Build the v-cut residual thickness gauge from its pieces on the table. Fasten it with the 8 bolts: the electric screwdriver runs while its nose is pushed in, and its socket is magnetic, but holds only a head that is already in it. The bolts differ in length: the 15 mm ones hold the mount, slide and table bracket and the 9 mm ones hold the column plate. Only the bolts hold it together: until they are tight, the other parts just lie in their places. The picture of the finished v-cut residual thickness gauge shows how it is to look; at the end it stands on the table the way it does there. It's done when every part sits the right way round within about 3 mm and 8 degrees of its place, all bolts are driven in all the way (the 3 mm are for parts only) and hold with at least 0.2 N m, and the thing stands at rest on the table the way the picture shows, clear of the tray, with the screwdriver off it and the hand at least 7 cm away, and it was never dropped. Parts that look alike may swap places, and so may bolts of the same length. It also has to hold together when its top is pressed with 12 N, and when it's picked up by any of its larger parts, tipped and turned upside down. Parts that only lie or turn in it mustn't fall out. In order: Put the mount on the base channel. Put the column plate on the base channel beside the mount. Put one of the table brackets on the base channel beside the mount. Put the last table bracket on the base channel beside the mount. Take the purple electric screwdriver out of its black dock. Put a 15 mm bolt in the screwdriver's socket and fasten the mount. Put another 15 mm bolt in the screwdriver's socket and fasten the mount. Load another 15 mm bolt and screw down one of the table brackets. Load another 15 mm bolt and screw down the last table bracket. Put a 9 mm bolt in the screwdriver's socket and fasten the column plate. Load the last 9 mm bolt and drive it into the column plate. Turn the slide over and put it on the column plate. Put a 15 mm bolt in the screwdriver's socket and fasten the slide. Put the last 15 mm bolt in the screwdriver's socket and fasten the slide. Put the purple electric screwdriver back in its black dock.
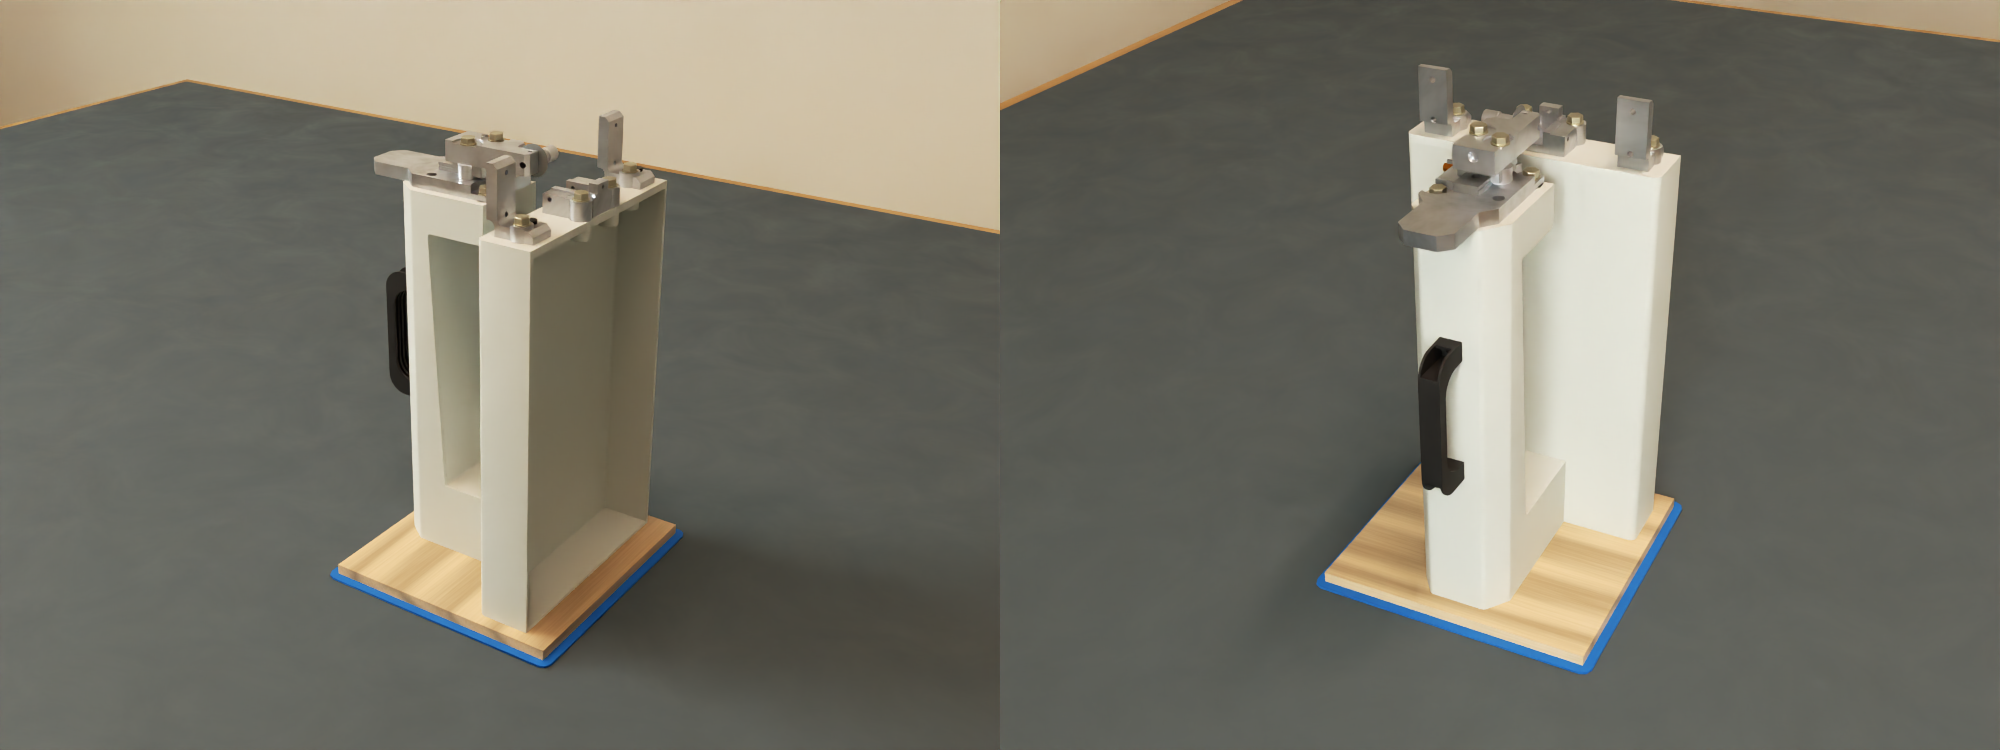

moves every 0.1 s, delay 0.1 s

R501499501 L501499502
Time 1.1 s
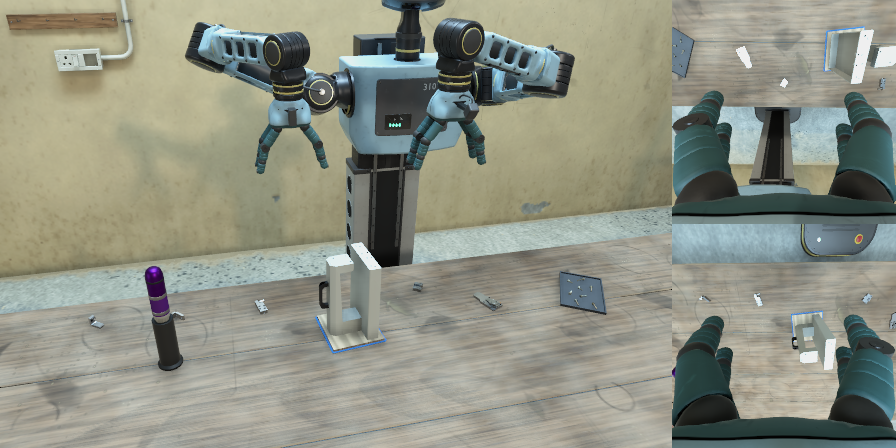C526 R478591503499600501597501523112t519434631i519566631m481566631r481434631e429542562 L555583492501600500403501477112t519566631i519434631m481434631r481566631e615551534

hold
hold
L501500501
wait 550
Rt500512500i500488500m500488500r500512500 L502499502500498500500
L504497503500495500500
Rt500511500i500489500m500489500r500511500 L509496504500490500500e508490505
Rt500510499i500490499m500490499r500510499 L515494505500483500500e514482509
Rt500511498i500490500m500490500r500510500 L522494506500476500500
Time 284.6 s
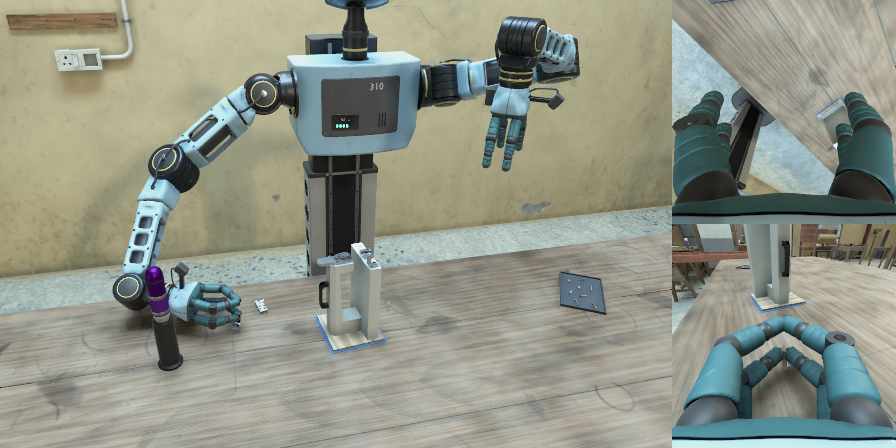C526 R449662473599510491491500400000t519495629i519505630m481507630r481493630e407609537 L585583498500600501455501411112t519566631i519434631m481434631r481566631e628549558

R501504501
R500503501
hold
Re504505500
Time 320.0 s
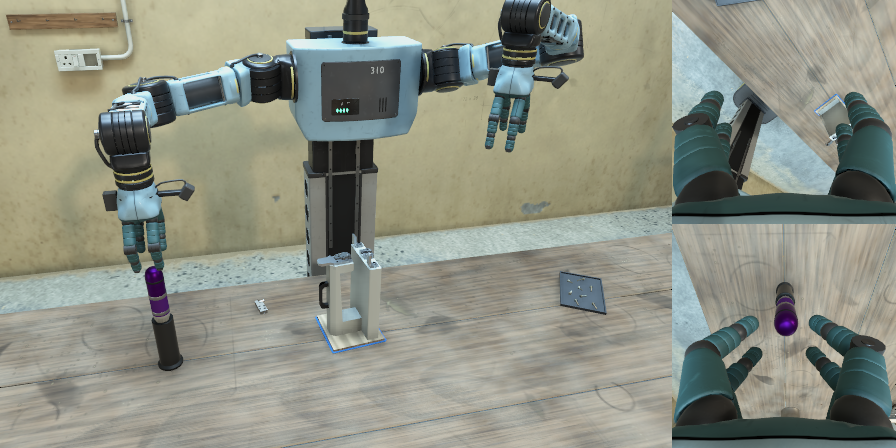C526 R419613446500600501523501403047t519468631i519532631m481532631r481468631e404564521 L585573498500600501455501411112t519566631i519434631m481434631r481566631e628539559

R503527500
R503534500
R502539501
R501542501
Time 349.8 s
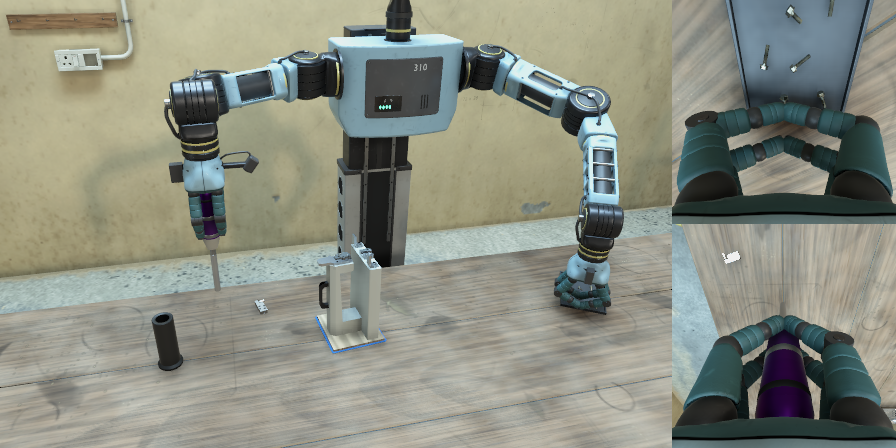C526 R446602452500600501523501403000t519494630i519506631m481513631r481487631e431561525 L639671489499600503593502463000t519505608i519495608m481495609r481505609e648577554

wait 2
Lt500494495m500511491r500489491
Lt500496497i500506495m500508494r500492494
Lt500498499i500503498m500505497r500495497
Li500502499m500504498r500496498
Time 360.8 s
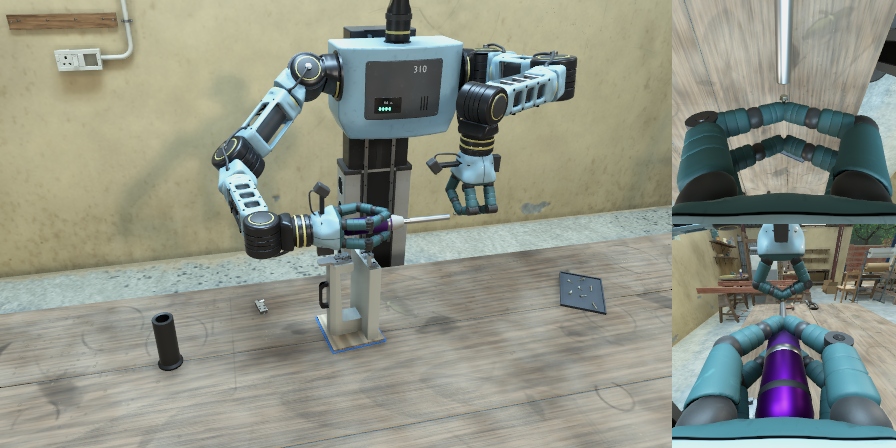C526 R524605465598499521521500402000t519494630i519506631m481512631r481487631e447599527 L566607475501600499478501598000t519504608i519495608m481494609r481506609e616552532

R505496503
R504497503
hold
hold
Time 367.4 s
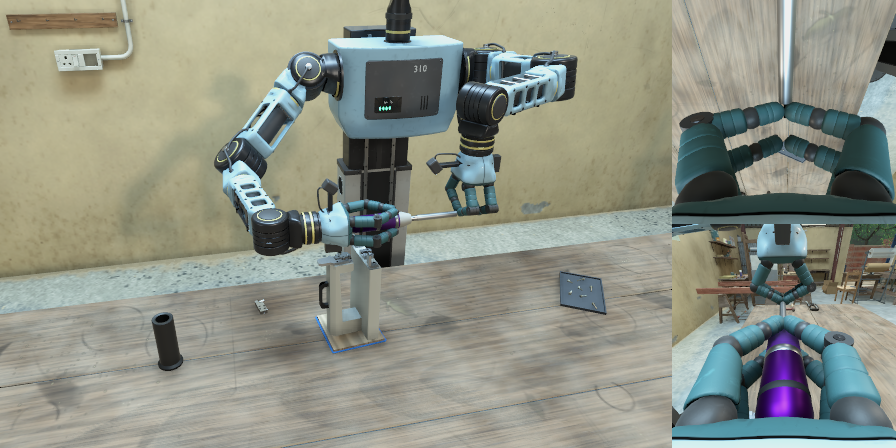C526 R527605466598499521521500402000t519494629i519506631m481512630r481487631e448600527 L566607475501600499478501598001t519509608i519492608m481491609r481509609e616552532

hold
R500499501
R498498501
R495498501
R492498500
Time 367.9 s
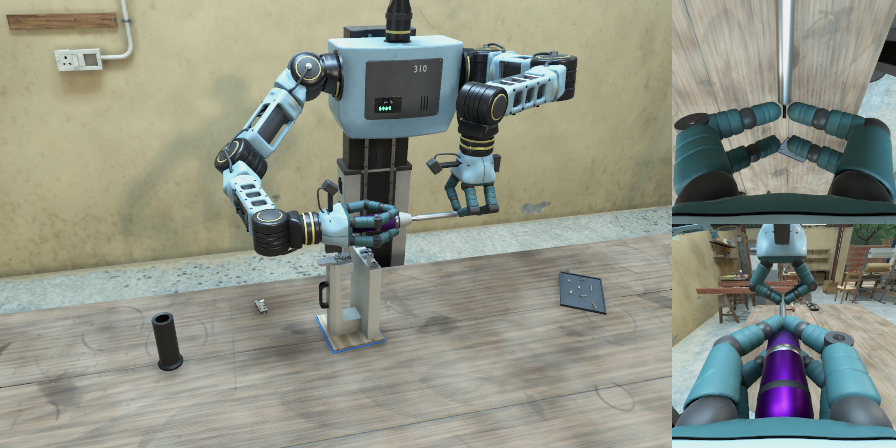C526 R527605466598499521521500402000t519494629i519506631m481512630r481487631e448599527 L566607475501600499478501598004t519510608i519490609m481489609r481511609e616552532

R490497500499500502500
R490495500498500505500
R492492501497500509500 L504499503
R494489502497500514500 L508500505500499500500
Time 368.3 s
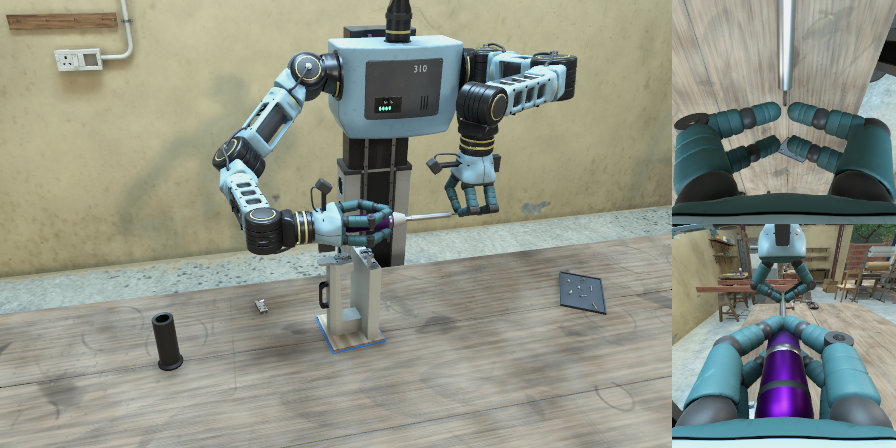C526 R524604465598501521521499402000t519494629i519506631m481512630r481487631e446598527 L566607475501600499478501598004t519510608i519490609m481489609r481511609e616552532

R497487503496500518500 L517502508500498500500
R498485504495501521500 L527505512500497500500
R499485505495500523500 L538509516500496500500
R499484506495500523500 L546515519500496500500e541503518
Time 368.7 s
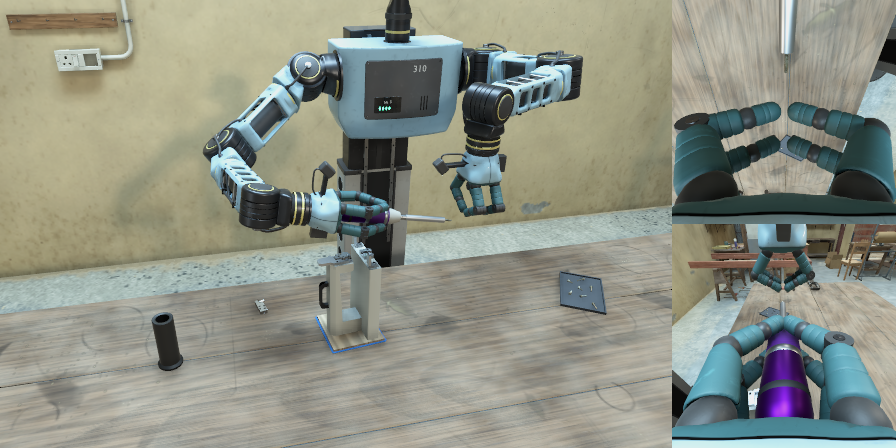C526 R522601466596521521521499402000t519494629i519506631m481512630r481487631e442592526 L570608476501600499476502597005t519510608i519490609m481489609r481511609e621553533

R500484506495500523500 L550520521500495501500
R500484507494500523500 L552524522500495501500
R500485508494500523500 L552527523500494501500
R499485508494500523500 L552529522500495500500
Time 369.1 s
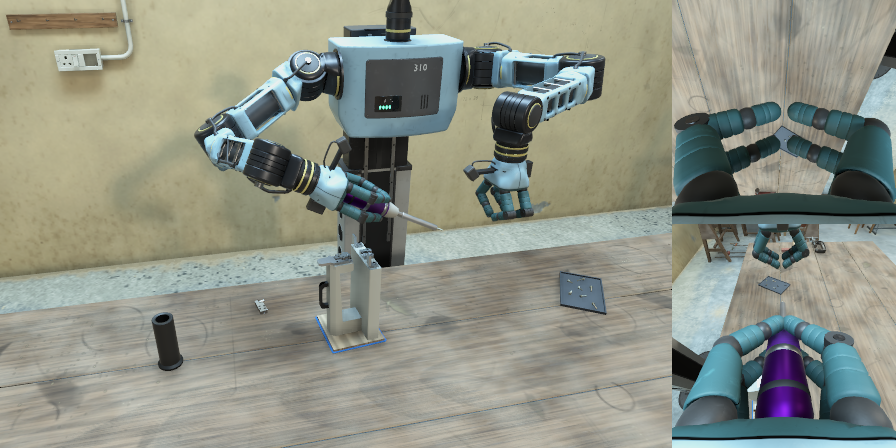C526 R521597467586547519522499402000t519494629i519506631m481512630r481487631e439584524 L586614483500600498471502596005t519510608i519490609m481489609r481511609e636554541

R500485509495500523500 L551530522501494500500
R500485508495500523500 L550530522501495500500
R500484508495500523500 L549529521500494500500
R500485509495500523500 L548530520500495500500
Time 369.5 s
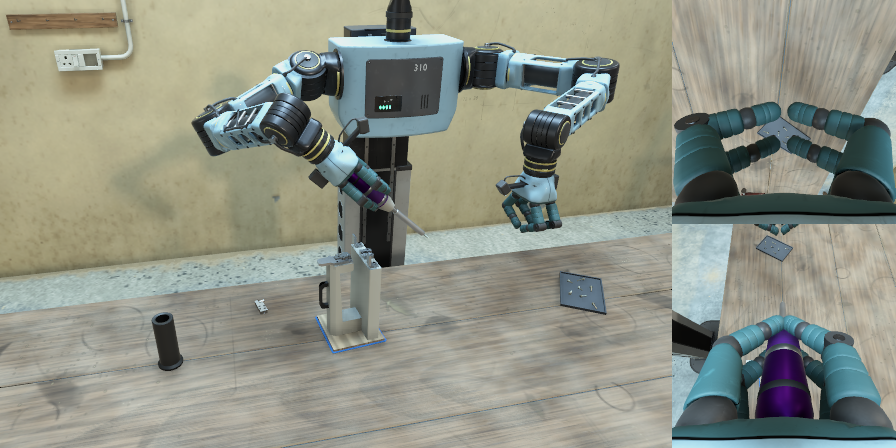C526 R520593470570570515522498402000t519494629i519506631m481512630r481487631e439577521 L604624490500600498465502594005t519510608i519490609m481489609r481511609e649559551

R500486510495500523500 L546531519500495500500
R500487510495500523500 L546534520500495500500
R500488510495500523500 L545536520500494500500
R500488510495500523500 L544539520500494500500
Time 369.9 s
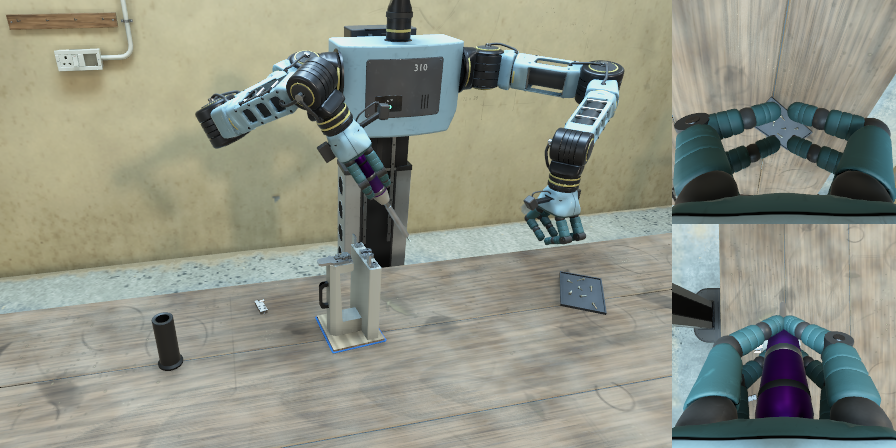C526 R520589473545589509522499403000t519494629i519506631m481512630r481487631e445570515 L622637498500600498458502591005t519510608i519490609m481489609r481511609e658564564

R500488511495500523500e518478485 L542540519500495500500
R500488511495499523500e518474487 L540542518500495500500e507510516
R499491510496499521500e516473490 L536542515499495500500
R499494509496500518500e514474493 L531541512499495500500e501507504
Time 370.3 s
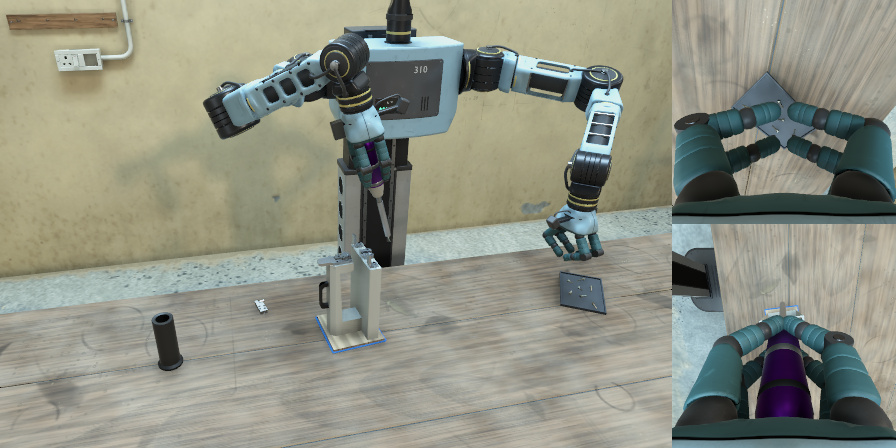C526 R519586475522597504523499403000t519494629i519506631m481512630r481487631e449565511 L635650503499600498453501588005t519510608i519490609m481489609r481511609e661568570

R498500508497500514500 L523539510499495500500
R498504506498500510500e506488498 L516534507
R499503504 L509524504499497500500e498510498
R499504502 L505516503
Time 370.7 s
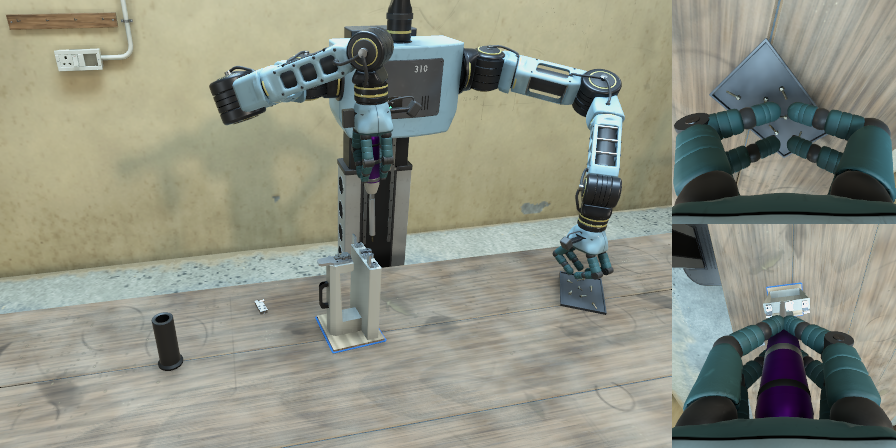C526 R518586478502600500523499403000t519494629i519506631m481512630r481487631e453557510 L644664507499600498448501585005t519510608i519490609m481489609r481511609e661572572

R499502502 L502508502
hold
R499500502500500500500
R499499501
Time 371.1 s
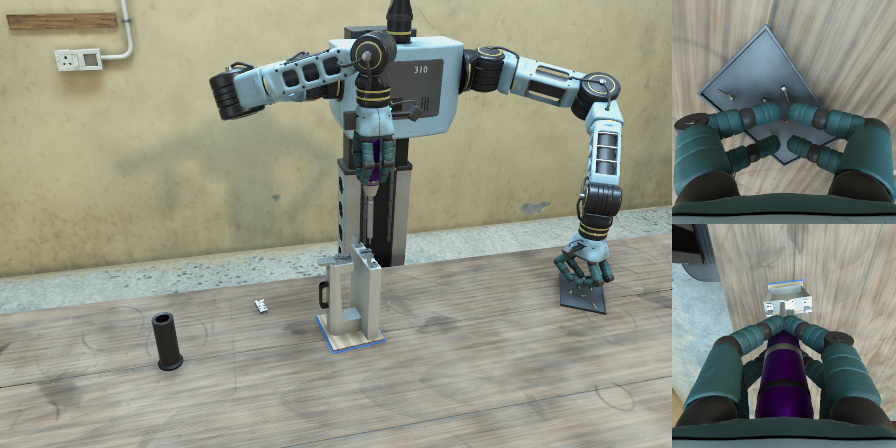C526 R518587478501600500524500403000t519494629i519506631m481512630r481487631e452556510 L645668507499600497447502585005t519510608i519490609m481489609r481511609e660572571

hold
hold
hold
hold
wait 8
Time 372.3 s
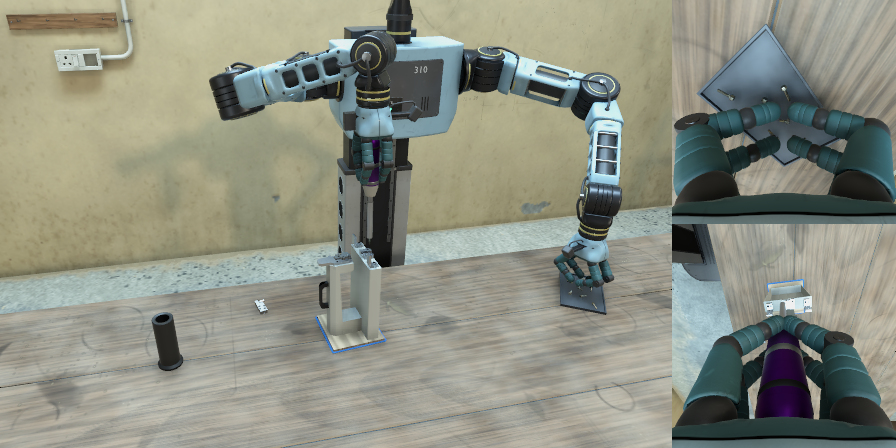C526 R518587478501600500523500403000t519494629i519506631m481512630r481487631e452556510 L645668507499600497447502585005t519510608i519490609m481489609r481511609e660572571

hold
hold
hold
hold
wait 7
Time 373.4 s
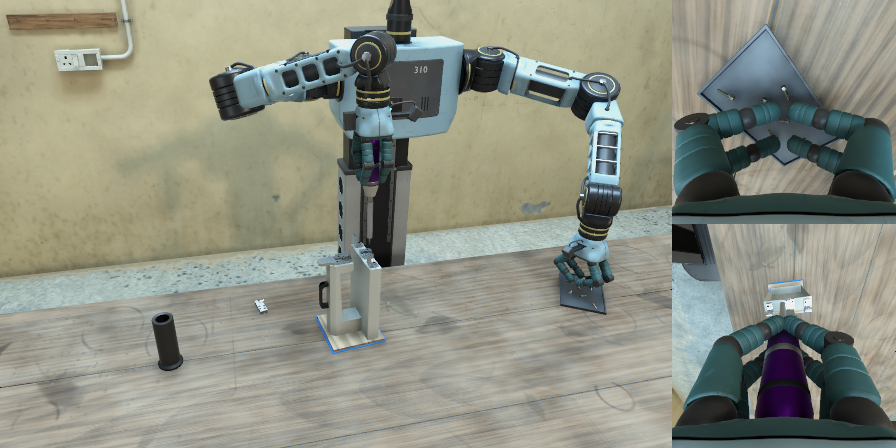C526 R518587478501600500523500403000t519494629i519506631m481512630r481487631e452556510 L645668507499600497447502585005t519510608i519490609m481489609r481511609e660572571

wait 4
Re500496500
R498499501
R496501501e497493502
R495503501
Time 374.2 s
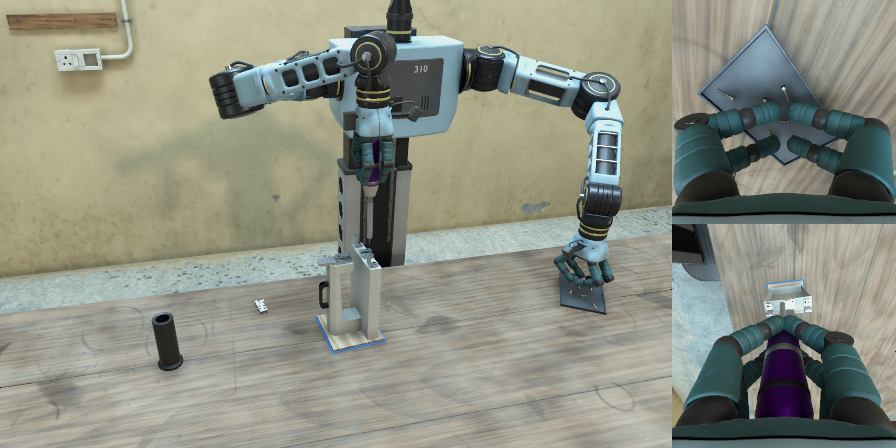C526 R518587478501600500523500403000t519494629i519506631m481512630r481487631e452555510 L645668507499600497447502585005t519510608i519490609m481489609r481511609e660572571

R496504501e497495502
R498504501
R500503501
hold
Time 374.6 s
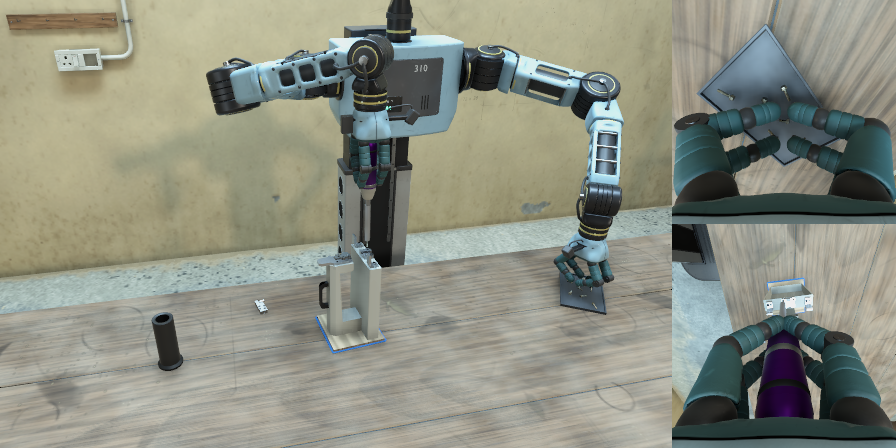C526 R517589478501600500523500403000t519494629i519506631m481512630r481487631e450554511 L645668507499600497447502585005t519510608i519490609m481489609r481511609e660572571

hold
hold
hold
hold
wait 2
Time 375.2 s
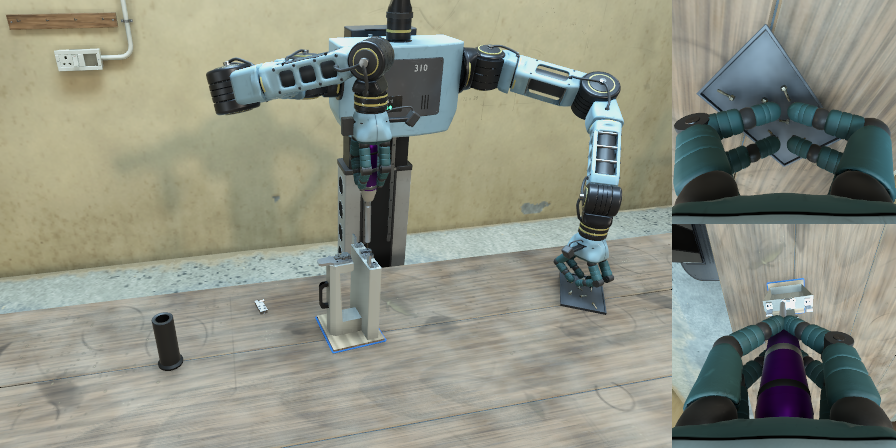C526 R517590478501600500523500403000t519494629i519506631m481512630r481487631e450554511 L645668507499600497447502585005t519510608i519490609m481489609r481511609e660572571

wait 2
R499500501
hold
R499501501
R499502501
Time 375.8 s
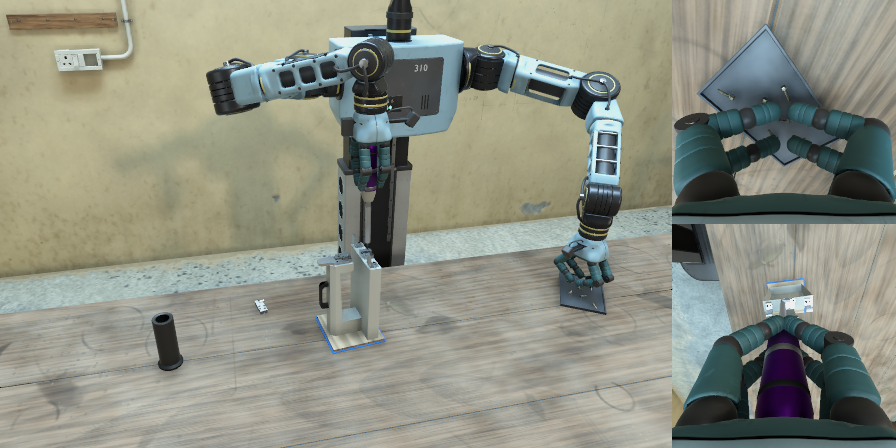C526 R517590478501600500523500403000t519494629i519506631m481512630r481487631e450554511 L645668507499600497447502585005t519510608i519490609m481489609r481511609e660572571

R499503501
R499503501
R499503502
R499502502
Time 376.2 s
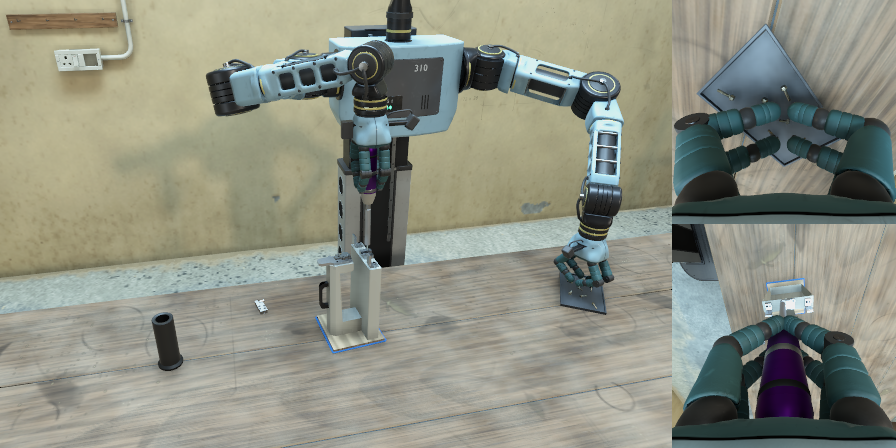C526 R517592478501600500523500403000t519494629i519506631m481512630r481487631e450555511 L645668507499600497447502585005t519510608i519490609m481489609r481511609e660572571

R499502502
R499502501
R500502501
hold
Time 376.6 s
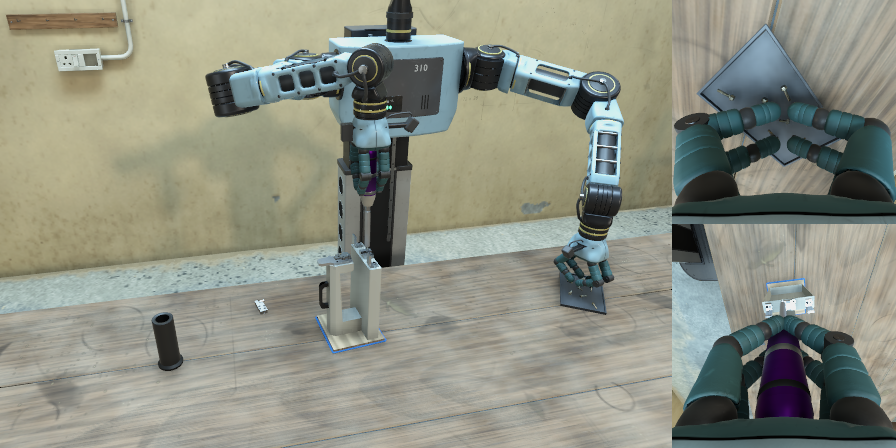C526 R517592478501600500523500403000t519494629i519506631m481512630r481487631e450555511 L645668507499600497447502585005t519510608i519490609m481489609r481511609e660572571

R499499501
hold
hold
hold
hold
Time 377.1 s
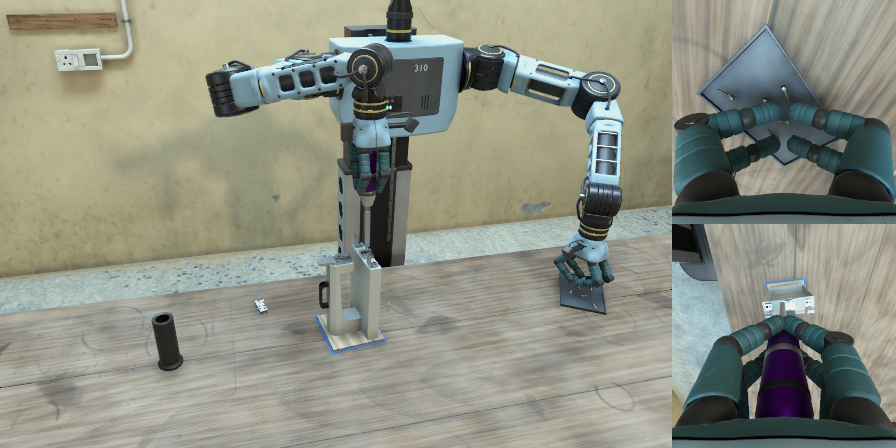C526 R517592478501600500523500403000t519494629i519506631m481512630r481487631e450555511 L645668507499600497447502585005t519510608i519490609m481489609r481511609e660572571

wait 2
R500499501
R500500501
R500502501
R500503501
R499504501
R499504501
hold
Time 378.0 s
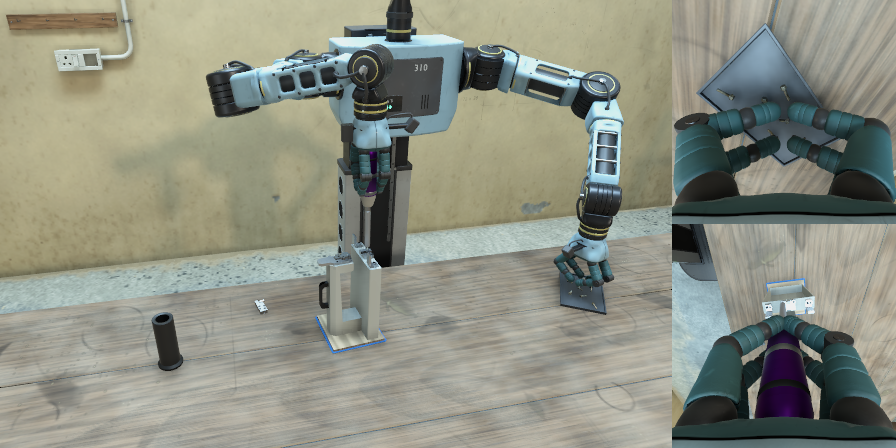C526 R517593478501600500523499403000t519494629i519506631m481512630r481487631e450556511 L645668507499600497447502585005t519510608i519490609m481489609r481511609e660572571

R499503501
hold
R499503501
hold
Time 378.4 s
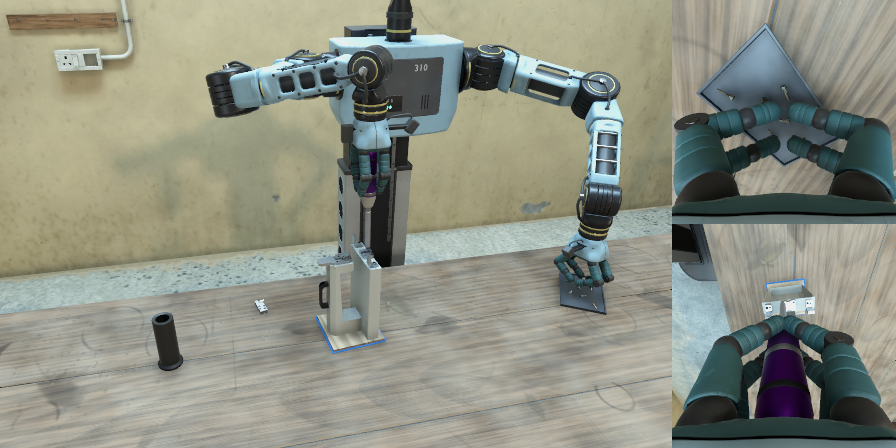C526 R517593478501600500523499403000t519494629i519506631m481512630r481487631e450556511 L645668507499600497447502585005t519510608i519490609m481489609r481511609e660572571

hold
R499503500
hold
hold
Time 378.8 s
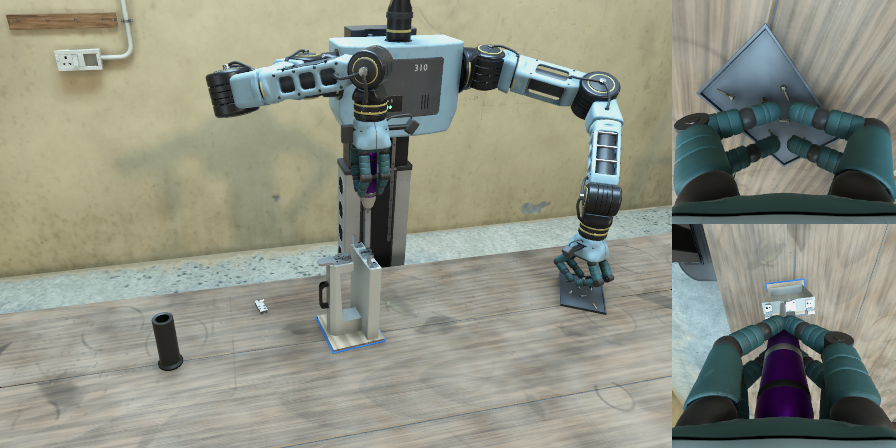C526 R517593478501600500523499403000t519494629i519506631m481512630r481487631e450556511 L645668507499600497447502585005t519510608i519490609m481489609r481511609e660572571

R498503501
hold
hold
R499503501
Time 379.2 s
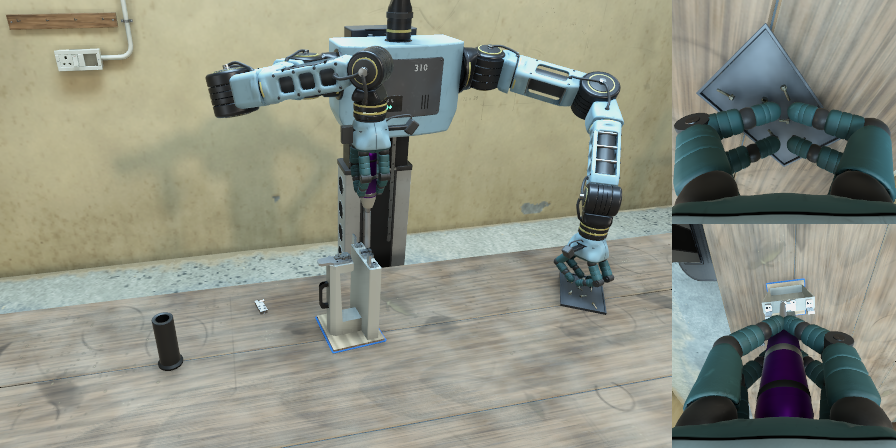C526 R517593478502600500523499403000t519494629i519506631m481512630r481487631e450556511 L645668507499600497447502585005t519510608i519490609m481489609r481511609e660572571

hold
hold
hold
R499503501
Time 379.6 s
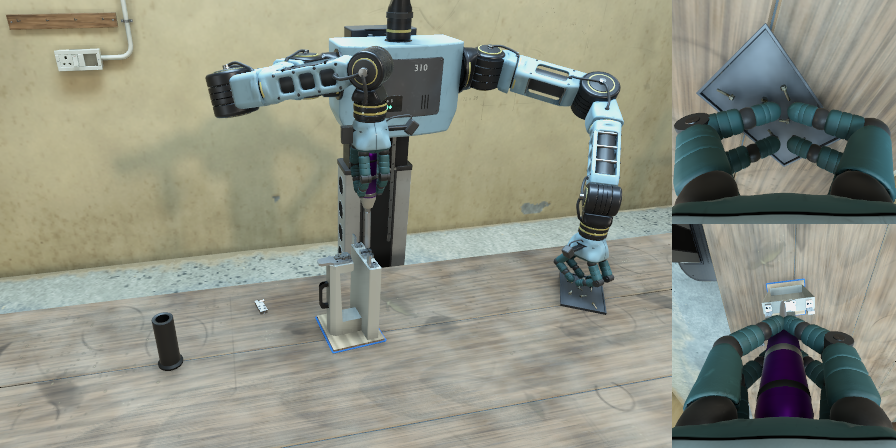C526 R517594478502600500523499403000t519494629i519506631m481512630r481487631e450556511 L645668507499600497447502585005t519510608i519490609m481489609r481511609e660572571

hold
hold
hold
hold
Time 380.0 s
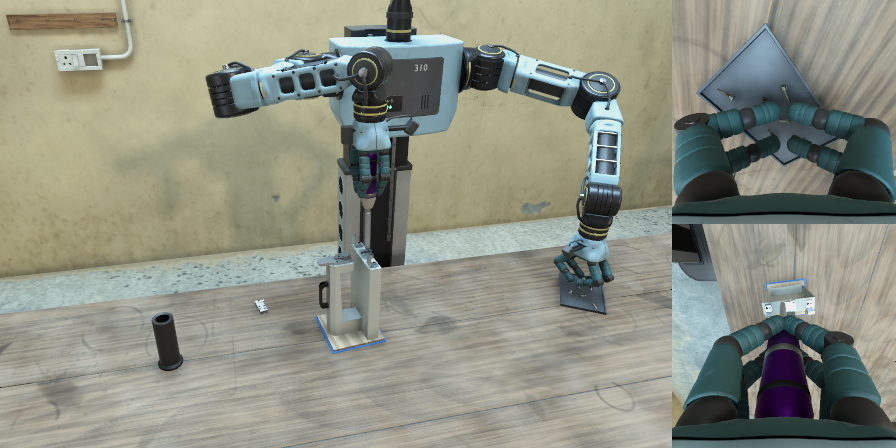C526 R517594478501600500523499403000t519494629i519506631m481512630r481487631e450556511 L645668507499600497447502585005t519510608i519490609m481489609r481511609e660572571

R499503501
hold
hold
hold
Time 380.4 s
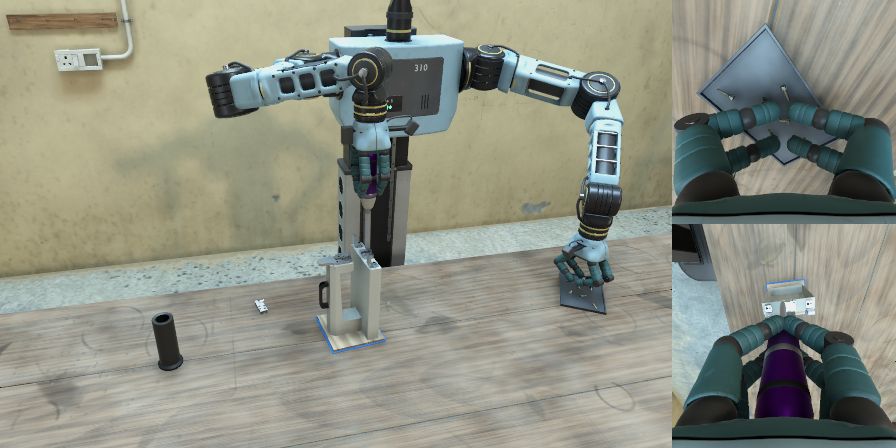C526 R517594478501600500523499403000t519494629i519506631m481512630r481487631e450556511 L645668507499600497447502585005t519510608i519490609m481489609r481511609e660572571

R499503500
hold
hold
hold
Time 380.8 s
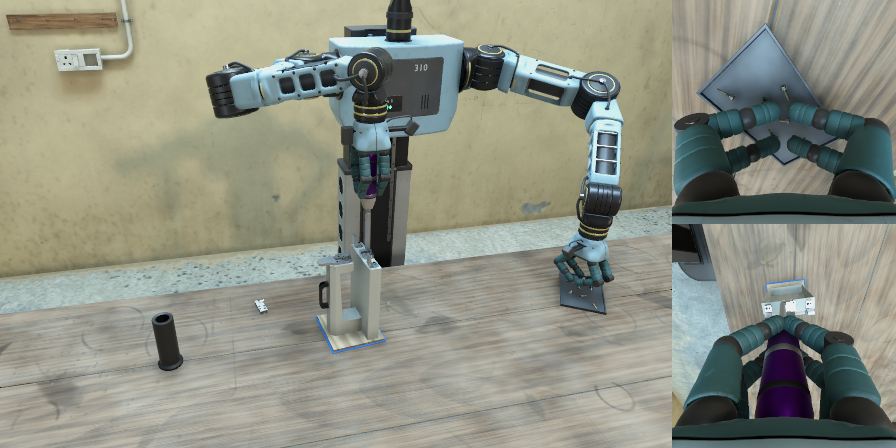C526 R517594478501600500523499403000t519494629i519505631m481512630r481487631e450556511 L645668507499600497447502585005t519510608i519490609m481489609r481511609e660572571

R499503501
R499504501
hold
hold
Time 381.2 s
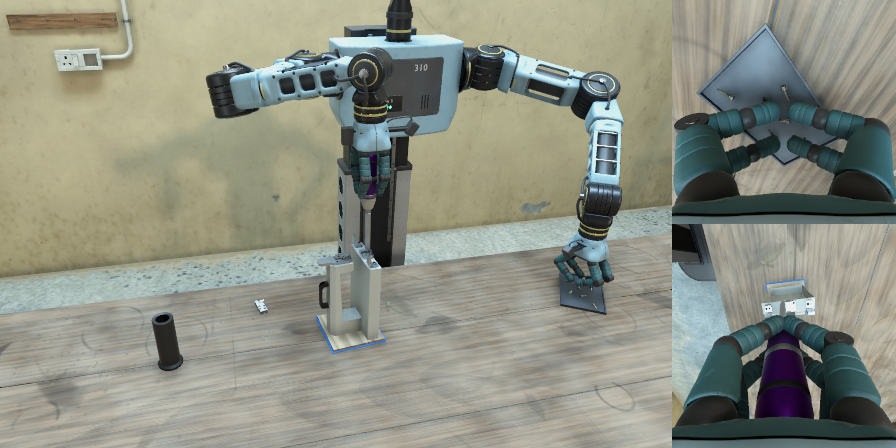C526 R517594478501600500523499403000t519494629i519505631m481512630r481487631e450556511 L645668507499600497447502585005t519510608i519490609m481489609r481511609e660572571

hold
hold
hold
hold
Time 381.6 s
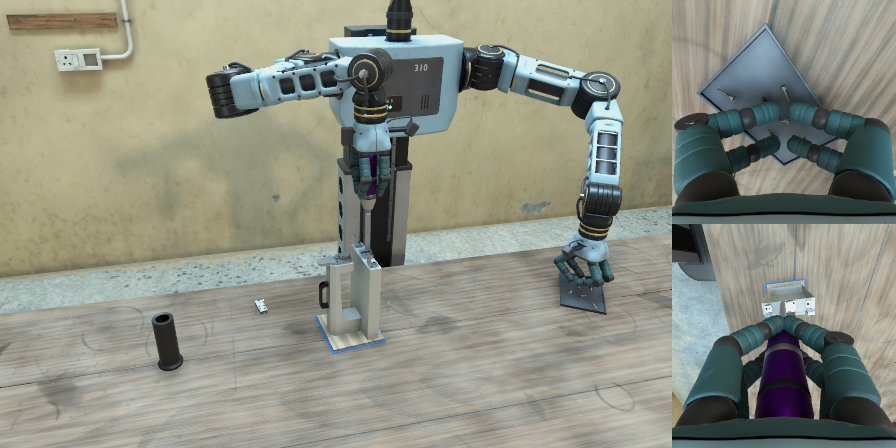C526 R517594478501600500523499403000t519494629i519505631m481512630r481487631e450556511 L645668507499600497447502585005t519510608i519490609m481489609r481511609e660572571

R498503501
hold
hold
R499504500
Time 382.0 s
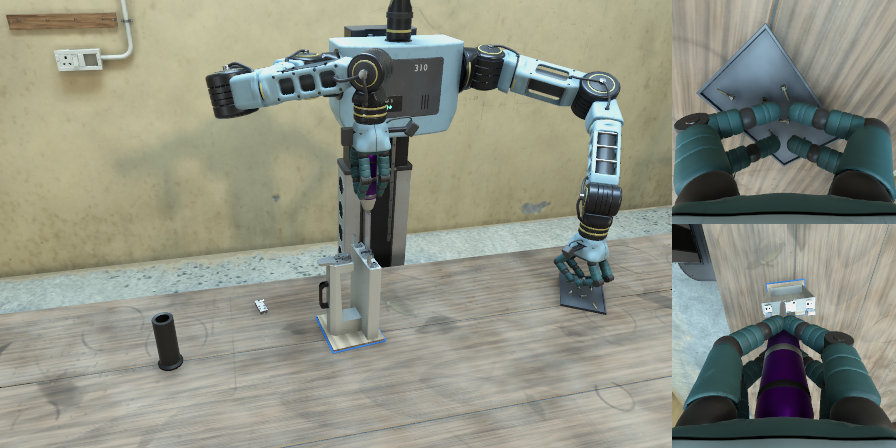C526 R517594478501600500523499403000t519494629i519505631m481512630r481487631e449556511 L645668507499600497447502585005t519510608i519490609m481489609r481511609e660572571

hold
hold
hold
hold
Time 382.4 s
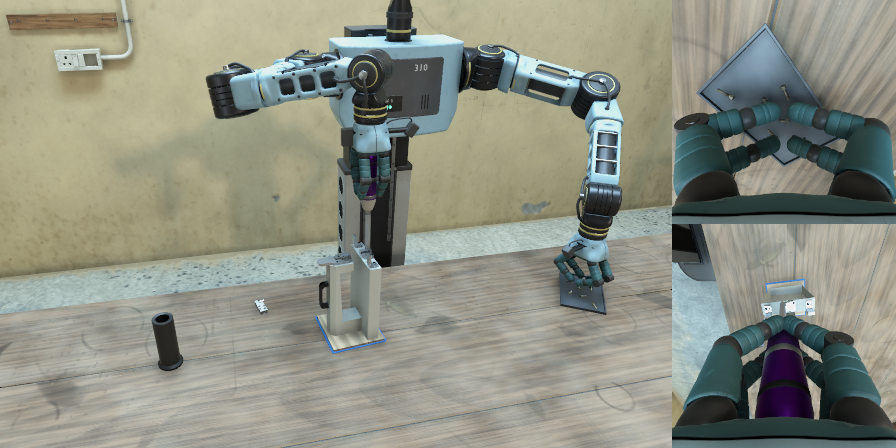C526 R517595478501600500523499403000t519494629i519505631m481512630r481487631e450556511 L645668507499600497447502585005t519510608i519490609m481489609r481511609e660572571

hold
hold
hold
hold
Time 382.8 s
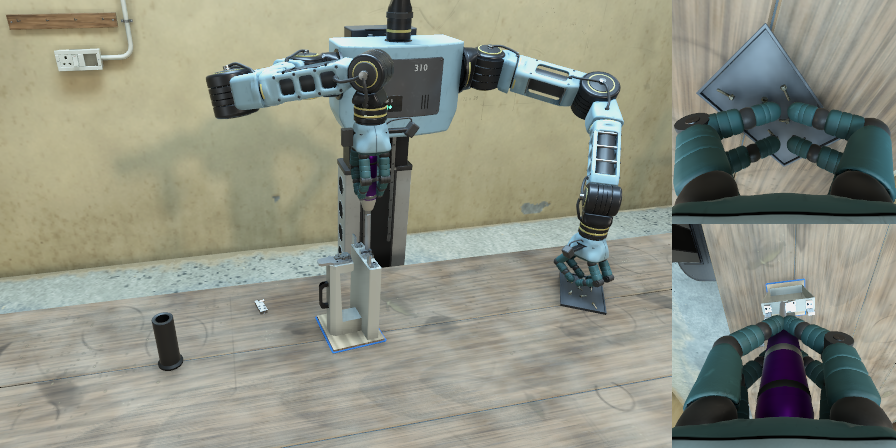C526 R517595478501600500523500403000t519494629i519505631m481512630r481487631e450556511 L645668507499600497447502585005t519510608i519490609m481489609r481511609e660572571

hold
hold
hold
hold
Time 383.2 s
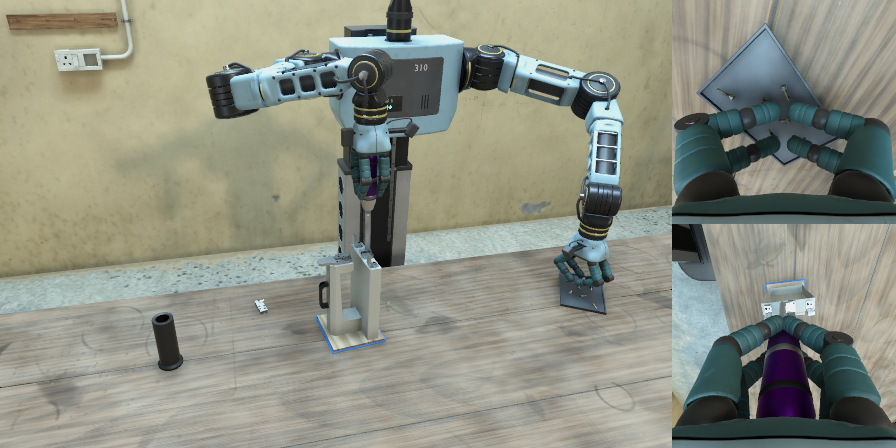C526 R517595478501600500524499403000t519493629i519505630m481511630r481488631e450556511 L645668507499600497447502585005t519510608i519490609m481489609r481511609e660572571

hold
hold
hold
hold
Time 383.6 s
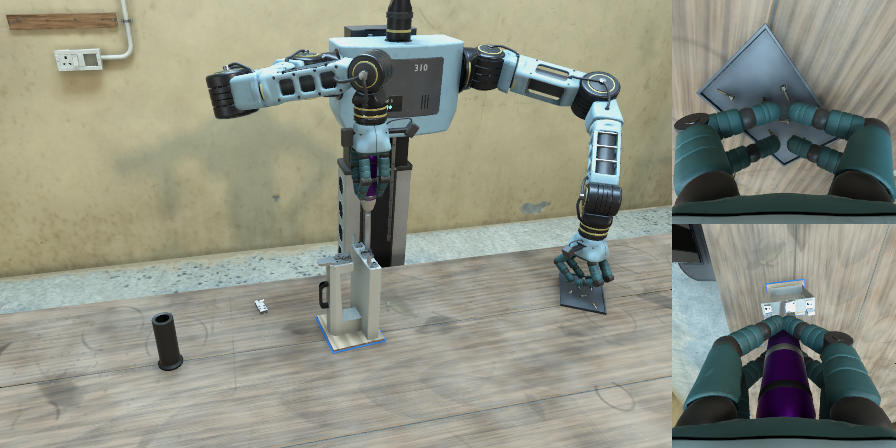C526 R517595478501600500523499403000t519493629i519505630m481511630r481488631e450556511 L645668507499600497447502585005t519510608i519490609m481489609r481511609e660572571

hold
hold
hold
hold
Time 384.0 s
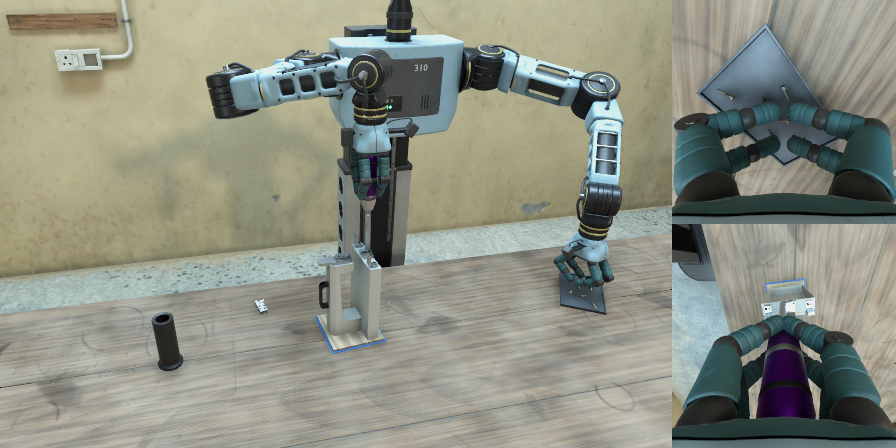C526 R517595478501600500523499403000t519493629i519505630m481511630r481488631e450556511 L645668507499600497447502585005t519510608i519490609m481489609r481511609e660572571

hold
hold
hold
hold
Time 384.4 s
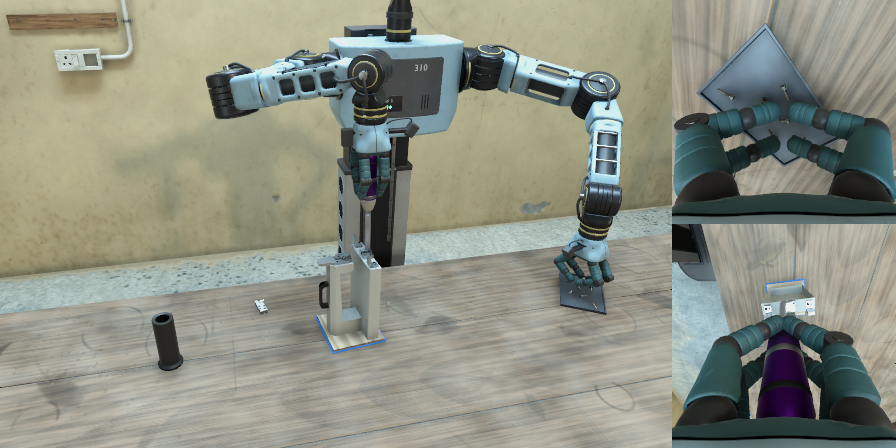C526 R517595478501600500523499403000t519493629i519505630m481511630r481488631e450556511 L645668507499600497447502585005t519510608i519490609m481489609r481511609e660572571

hold
hold
hold
hold
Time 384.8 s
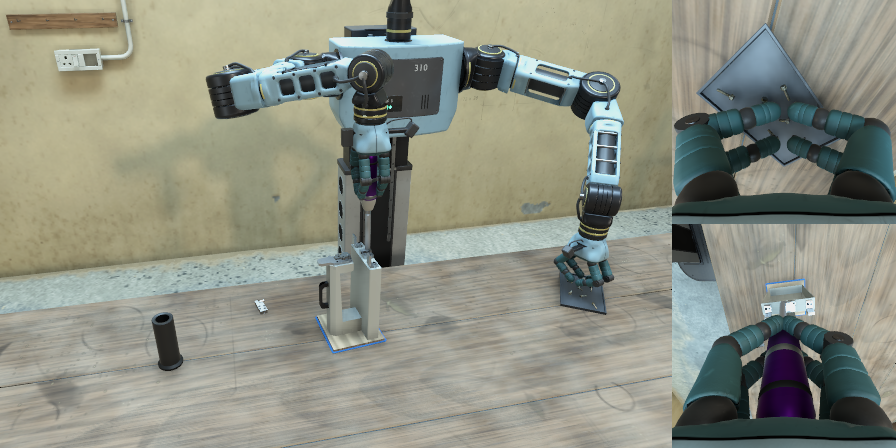C526 R517595478501600500523499403000t519493629i519505630m481511630r481488631e450556511 L645668507499600497447502585005t519510608i519490609m481489609r481511609e660572571

hold
hold
hold
hold
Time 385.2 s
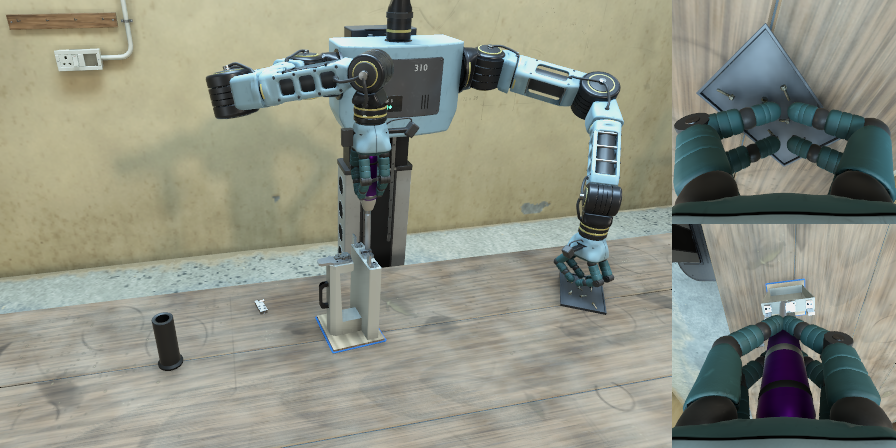C526 R517595478501600500523499403000t519493629i519505630m481511630r481488631e450556511 L645668507499600497447502585005t519510608i519490609m481489609r481511609e660572571

hold
hold
hold
hold
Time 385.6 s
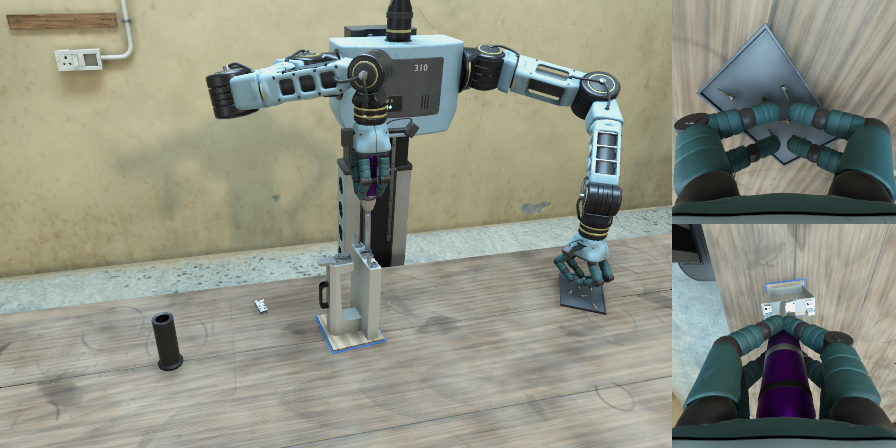C526 R517595478501600500523499403000t519493629i519505630m481511630r481488631e450556511 L645668507499600497447502585005t519510608i519490609m481489609r481511609e660572571

hold
hold
hold
hold
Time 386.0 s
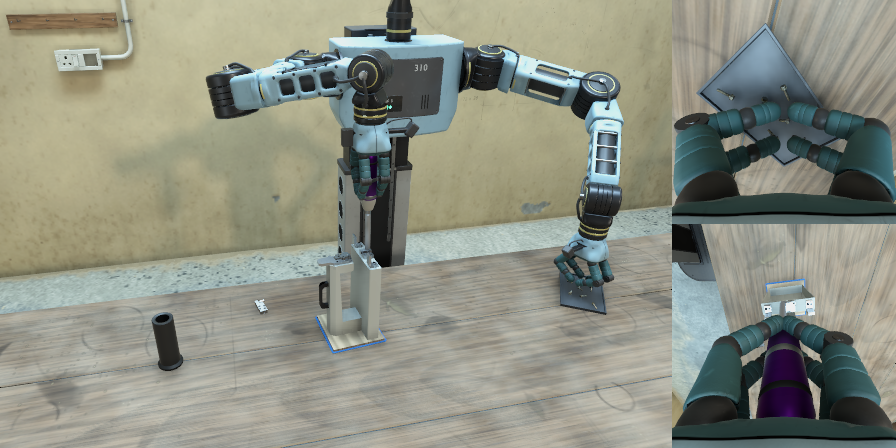C526 R517595478501600500523499403000t519493629i519505630m481511630r481488631e450556511 L645668507499600497447502585005t519510608i519490609m481489609r481511609e660572571

hold
hold
hold
hold
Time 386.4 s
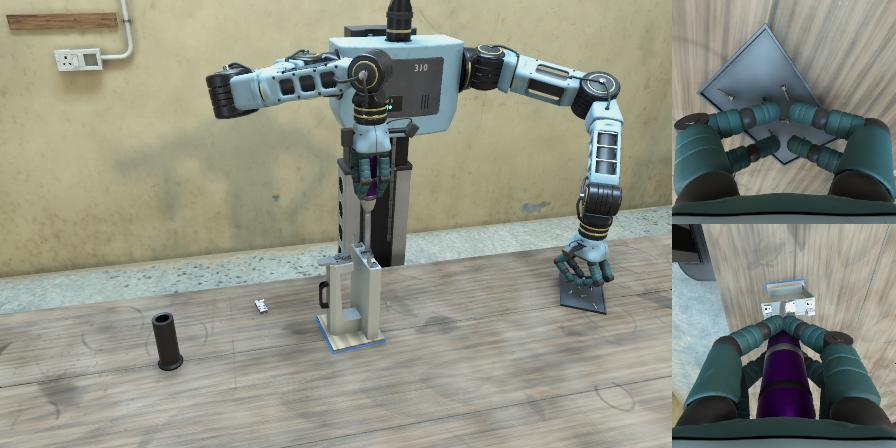C526 R517595478501600500523499403000t519493629i519505630m481511630r481488631e450556511 L645668507499600497447502585005t519510608i519490609m481489609r481511609e660572571

hold
hold
hold
hold
